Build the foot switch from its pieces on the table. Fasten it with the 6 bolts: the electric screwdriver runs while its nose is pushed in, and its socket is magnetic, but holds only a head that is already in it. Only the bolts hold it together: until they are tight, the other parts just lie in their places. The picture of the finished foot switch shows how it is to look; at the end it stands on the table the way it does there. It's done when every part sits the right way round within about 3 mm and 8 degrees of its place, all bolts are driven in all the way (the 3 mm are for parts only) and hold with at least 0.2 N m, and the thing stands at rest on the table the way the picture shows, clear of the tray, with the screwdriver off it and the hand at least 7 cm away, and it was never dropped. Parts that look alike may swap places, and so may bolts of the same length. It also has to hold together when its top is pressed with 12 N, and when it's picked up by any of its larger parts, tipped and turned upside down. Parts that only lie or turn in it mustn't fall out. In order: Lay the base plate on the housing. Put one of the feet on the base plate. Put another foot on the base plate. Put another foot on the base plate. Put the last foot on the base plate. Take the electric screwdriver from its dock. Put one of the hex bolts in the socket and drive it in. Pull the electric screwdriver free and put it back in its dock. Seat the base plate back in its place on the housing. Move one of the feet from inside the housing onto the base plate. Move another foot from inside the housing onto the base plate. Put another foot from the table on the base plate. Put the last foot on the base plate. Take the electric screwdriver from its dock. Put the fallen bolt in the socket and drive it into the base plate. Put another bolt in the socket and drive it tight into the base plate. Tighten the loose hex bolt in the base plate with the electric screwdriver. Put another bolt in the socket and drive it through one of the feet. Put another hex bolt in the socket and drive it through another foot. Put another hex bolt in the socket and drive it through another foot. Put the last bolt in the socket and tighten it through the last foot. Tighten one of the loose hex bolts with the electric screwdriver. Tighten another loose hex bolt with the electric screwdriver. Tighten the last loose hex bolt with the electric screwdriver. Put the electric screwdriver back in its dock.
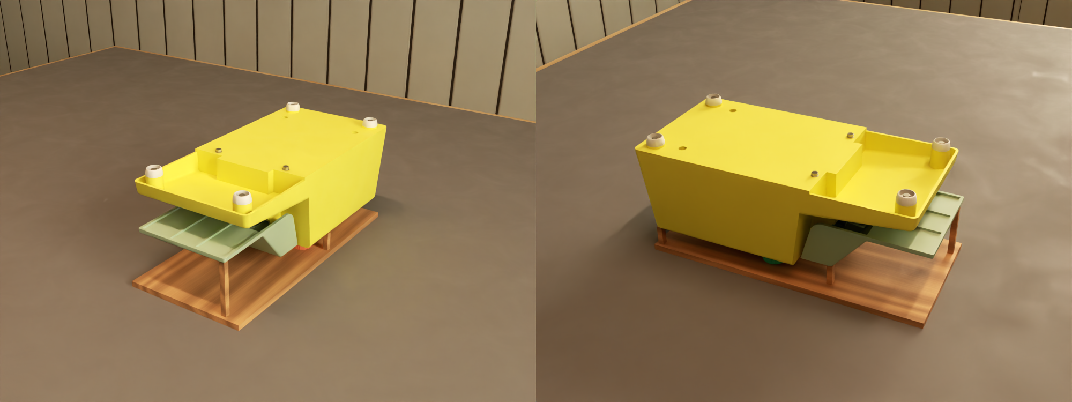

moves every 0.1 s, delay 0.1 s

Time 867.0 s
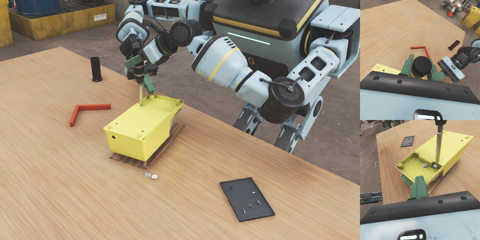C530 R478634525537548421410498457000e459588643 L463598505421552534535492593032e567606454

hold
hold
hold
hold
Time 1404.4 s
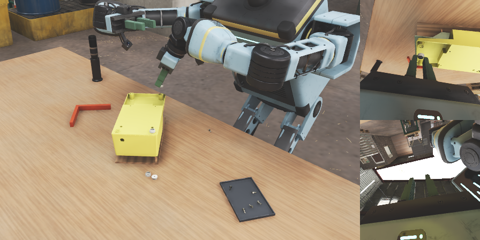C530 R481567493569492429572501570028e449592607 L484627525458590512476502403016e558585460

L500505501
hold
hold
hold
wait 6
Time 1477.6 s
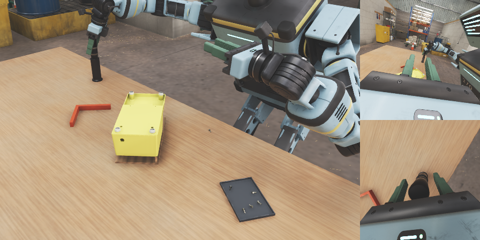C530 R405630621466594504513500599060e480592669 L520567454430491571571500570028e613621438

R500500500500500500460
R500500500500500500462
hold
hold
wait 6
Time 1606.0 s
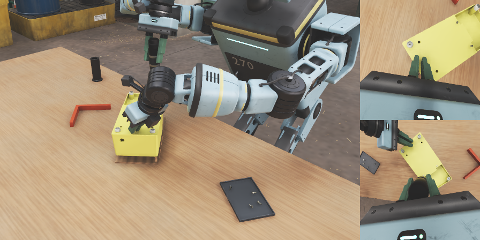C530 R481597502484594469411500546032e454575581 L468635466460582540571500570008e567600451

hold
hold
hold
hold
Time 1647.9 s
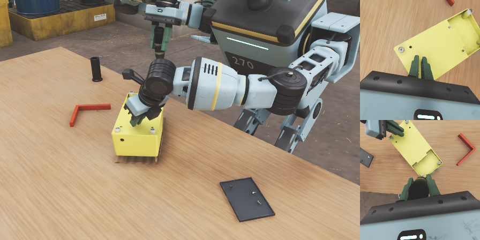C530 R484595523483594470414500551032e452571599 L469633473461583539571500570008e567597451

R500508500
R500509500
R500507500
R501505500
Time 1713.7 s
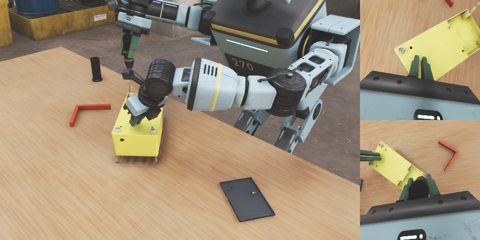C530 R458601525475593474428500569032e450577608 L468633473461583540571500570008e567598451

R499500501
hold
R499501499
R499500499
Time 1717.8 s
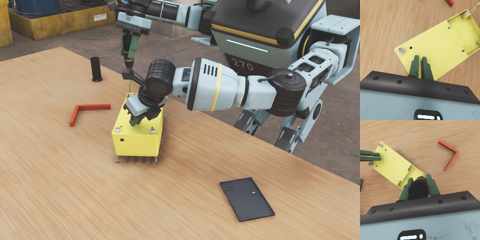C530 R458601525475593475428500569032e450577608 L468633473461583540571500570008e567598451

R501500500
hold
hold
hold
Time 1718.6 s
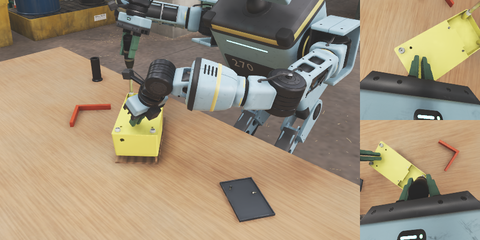C530 R458601525475593474428500569032e450580607 L468633473461583540571500570008e566598451

R499504500 L500504500
R499505500 L500507500
R499505500 L500507499
R499505500 L500507499
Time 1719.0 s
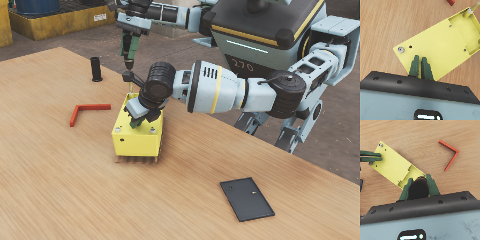C530 R458602525475593474428500569032e450582606 L468635473461583540571500570008e567599451

R500505499
R500505499 L500508499
hold
R499505499
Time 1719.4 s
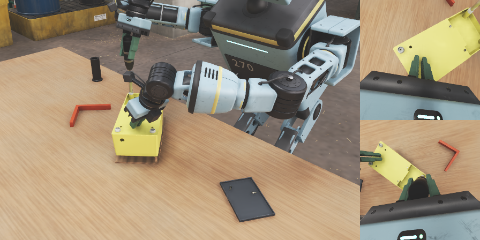C530 R458602525475593474428500569032e450582607 L468635473460582540571500570008e567599450

hold
R499505499
hold
hold
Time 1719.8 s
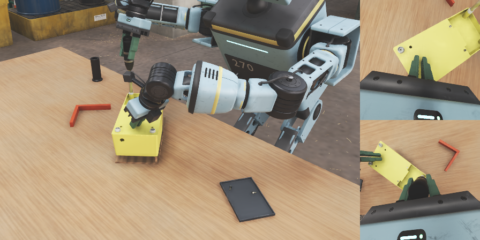C530 R458602525475593474428500569032e450583607 L468635473460582541571500570008e567600450

R500505499
hold
R499505499
hold
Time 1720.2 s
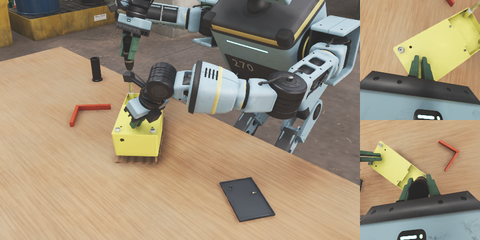C530 R458602525475593474428500569032e450583607 L468635473460582541571500570008e567600450

hold
hold
R500503499
R500499499
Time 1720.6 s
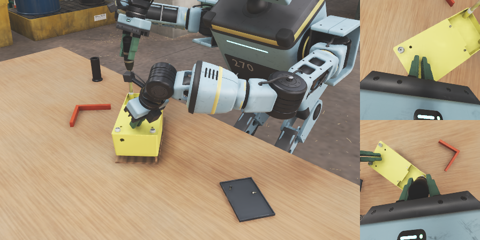C530 R458603525475593474428500569032e450583607 L468635473460582541571500570008e567600450

R500496499
R499494499e501493500 L500507499
R500489500
R500485500e502486501
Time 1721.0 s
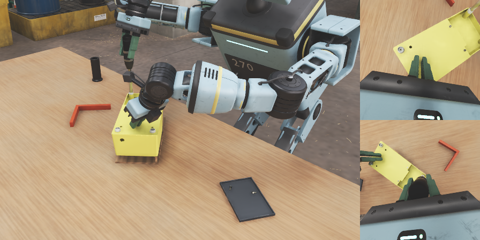C530 R458601525476594474428500569032e450582606 L468635473460582541571500570008e567599450

R500489500 Le498503501
Re501494500
Le499504500
R499499499e501497501
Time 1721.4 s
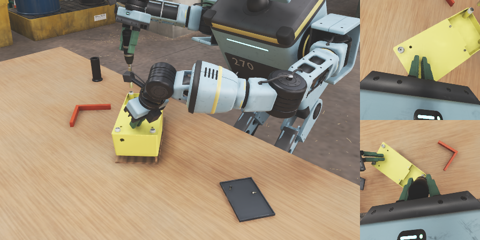C530 R458597525476594474428500569032e450578606 L468635473460582541571500570008e567599451

hold
hold
hold
hold
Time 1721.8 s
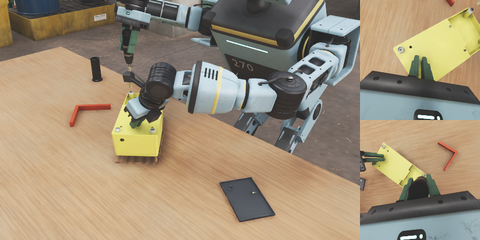C530 R458597525476594474428500569032e450577607 L468635473460582541571500570008e567600450

hold
hold
hold
hold
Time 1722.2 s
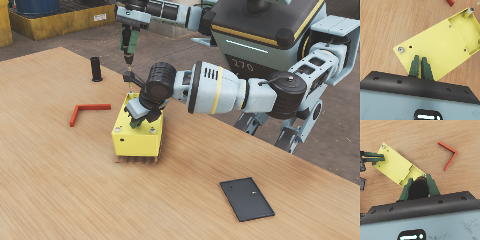C530 R458597525476594474428500569032e450577607 L468635473460582541571500570008e567600450

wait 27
L500505499
L501502498498500499500
L506495496497502499500
L513488492495505499500
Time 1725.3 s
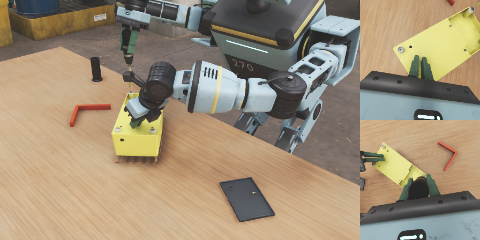C530 R458597525476594474428500569032e450577607 L469635473461583540572501570008e567599450

L522482487492509500500
L531483483490512499500
L538487477488515499500
L542493475487517499500
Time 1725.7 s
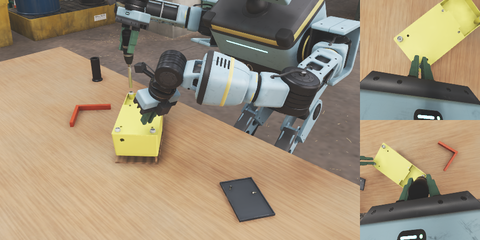C530 R458597525476594474428500569032e450577607 L479628467467588534581508558008e572595446

L545499474487517498500
L547505474488518497500
L546510473488518497500
L544514473488518496500
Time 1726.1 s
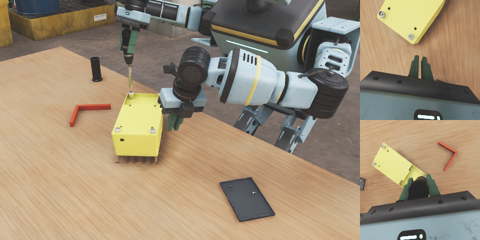C530 R458597525476594474428500569032e450577607 L499628455476594524593515533008e586592438

L544519474489519496500
L543522475490519495500e531502491
L541525476490519495500
L538526478491519495500
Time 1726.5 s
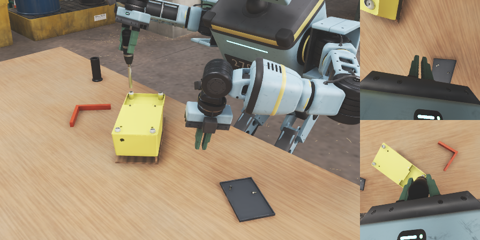C530 R458597525476594474428500569032e450577607 L518637444487598513599513503008e600593433

L536530480492518494500
L531532481492516494500
L524530485494513495500
L517525490496510496500
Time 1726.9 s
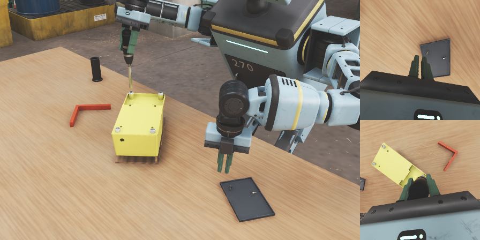C530 R458597525476594474428500569032e450577607 L532650435497600503597504476008e610597431

L510517495497506498500
L504511498498503499500
L501505499
hold
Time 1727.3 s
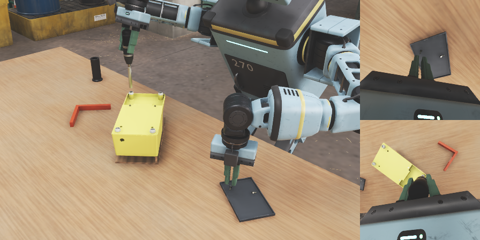C530 R458597525476594474428500569032e450577607 L536656433500600500595500468008e613600431

hold
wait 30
L501501502500501500500
L501504503500502500503
L502509505500504499500
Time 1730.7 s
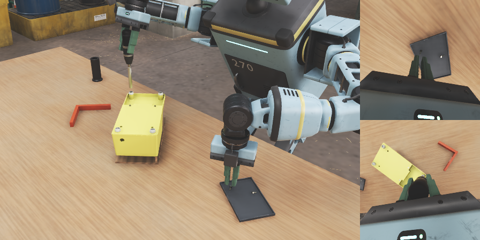C530 R458597525476594474428500569032e450577607 L536657433500600500595500468008e613600431

L503512508500505499500
L502513508501504500500
L501511505501503500500
L501508502
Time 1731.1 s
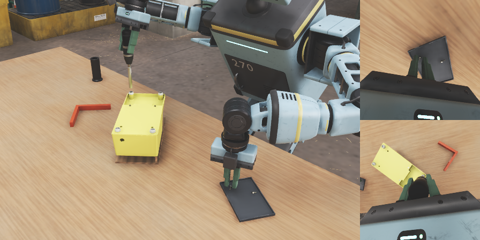C530 R458597525476594474428500569032e450577607 L537661436501600500593500462011e613602431

hold
L500502500
hold
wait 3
L500501500500500500497
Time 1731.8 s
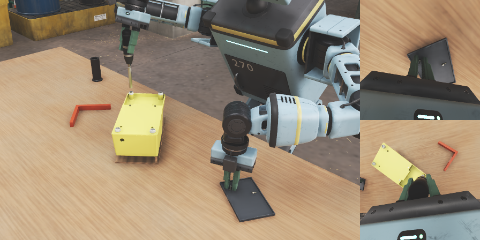C530 R458597525476594474428500569032e450577607 L537663436501600501592500461011e613603431

hold
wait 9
L501500499
L504499499
L507499498
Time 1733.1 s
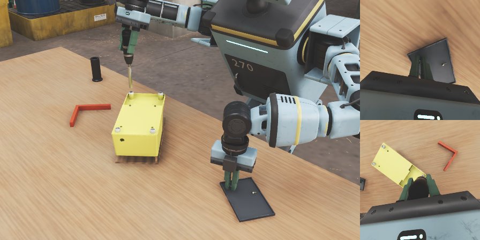C530 R458597525476594474428500569032e450577607 L537663436501600501592500461007e613603431

L508499498
L506501499
L502502500500500500505
hold
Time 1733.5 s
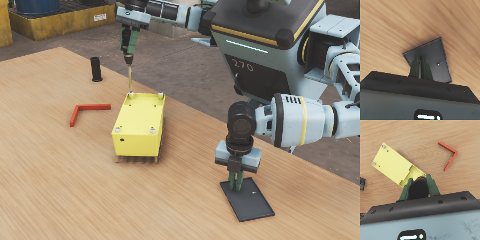C530 R458597525476594474428500569032e450577607 L540663436501600501592500461007e616603431

hold
hold
hold
hold
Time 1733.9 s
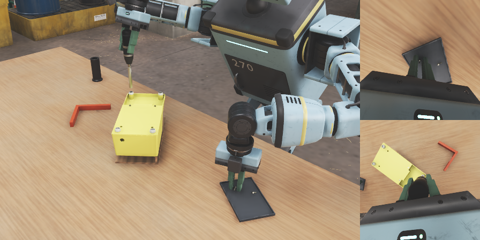C530 R458597525476594474428500569032e450577607 L540663436501600501592500461011e616603431

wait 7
L500498500
L500494499500500500503e500494499
L499488497500500500497
L498484495500500500497
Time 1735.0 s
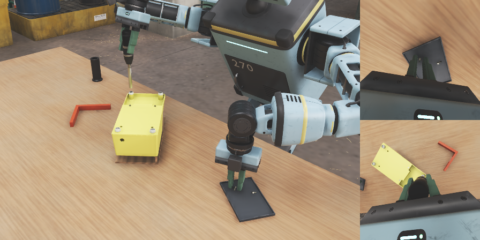C530 R458597525476594474428500569032e450578607 L540662435501600501592500461014e616602431

L497483493500500500497
L497486492
L497492494
L498498497
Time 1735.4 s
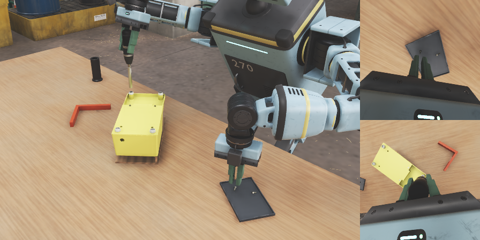C530 R458597525476594474428500569032e450578606 L538655432501600501592500461008e615599431

hold
L500501499
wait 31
L500501500500499500500
L501504501500497500500
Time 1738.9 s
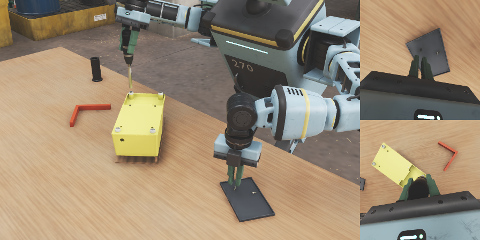C530 R458597525476594474428500569032e450578606 L538655432501600501592499461008e615599431

L501509501500495500500
L501514502499493500500
L501515502499492500500
L501513501500494500500
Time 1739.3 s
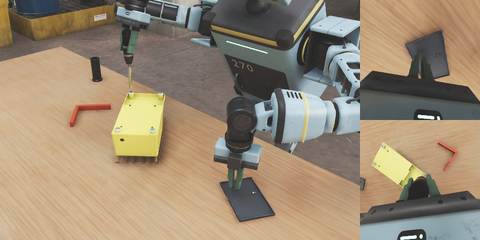C530 R458597525476594474428500569032e450578606 L538659432501600500595499468008e615600431

L501509500500497501500
L500505500
L500503500500499500500
hold
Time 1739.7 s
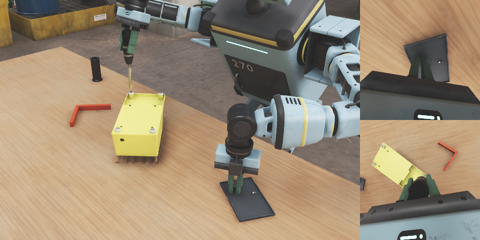C530 R458597525476594474428500569032e450578606 L539663432500600500596500473008e616602431

hold
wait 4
L500501499500501500497
hold
hold
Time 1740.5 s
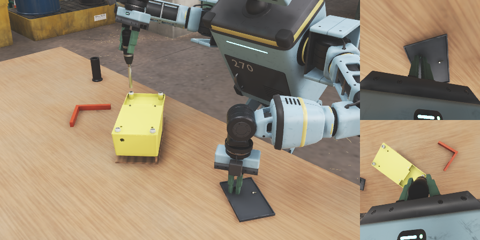C530 R458597525476594474428500569032e450578606 L539663432500600500596500473003e615602431

hold
hold
L500501499500499500496
hold
L501501500
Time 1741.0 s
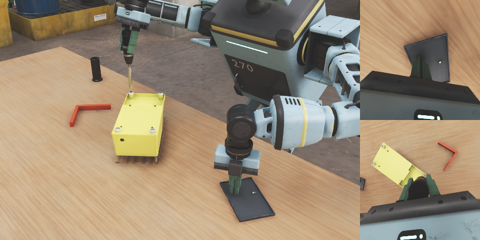C530 R458597525476594474428500569032e450578606 L538663432500600500596500473002e615602431

L501501500500500500509
hold
hold
hold
hold
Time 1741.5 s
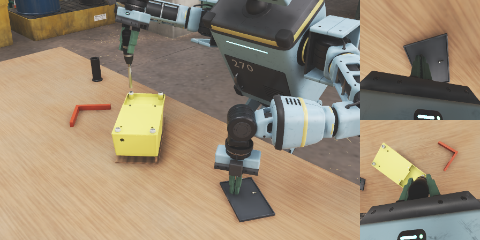C530 R458597525476594474428500569032e450578606 L539663432500600500596500474002e616602431

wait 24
R503498497499499499500 L500499500
R507496493498499498500 L500497500
R514493485495499496500 L499491501501497501500
R520491477492499494500 L499486502503493502500
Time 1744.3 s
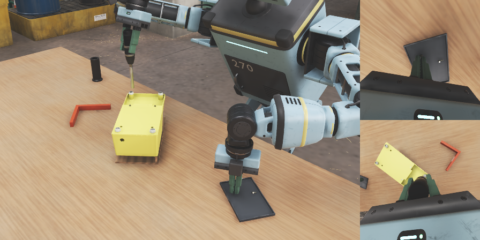C530 R460596523478593472427504568032e450578606 L539662432500600500597500474002e616602431

R528491469489498492500 L500482504506489504500
R533491464487498490500 L500479505508484506500
R537494461487497489500e501502479 L499477507510480506500
R538497459486497489500 L499476509512477506500
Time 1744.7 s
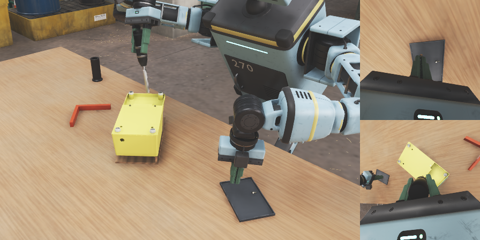C530 R472593509491589456427524564032e450578598 L538654434493599509600508494002e619601431

R538500459486497489500 L499477510513476506500
R538504460487497488500 L499480512514477505500
R537507461486497488500 L497479514515477505500
R536512462486497488500 L496480516516477504500
